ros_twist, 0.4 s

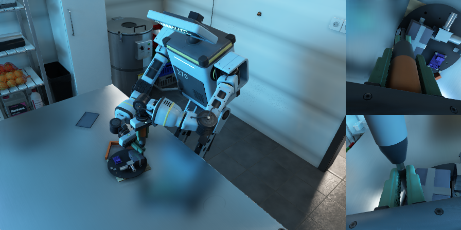R 533 134 74, -19 95 -25, 98 20 2, 10. L 531 139 170, 1 1 -100, 100 -1 1, 34. Base. Camera 1127 1029 1113, -53 -60 -60, -77 64 5

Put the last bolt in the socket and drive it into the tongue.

right_twist: {linear: {x: 0.000, y: 0.000, z: 0.000}, angular: {x: 0.00, y: 0.00, z: 0.00}}
right_gripper: {position: 0.000}
left_twist: {linear: {x: 0.000, y: 0.000, z: 0.000}, angular: {x: 0.00, y: 0.00, z: 0.00}}
left_gripper: {position: 0.000}
cmd_vel: {linear: {x: 0.000, y: 0.000}, angular: {z: 0.000}}
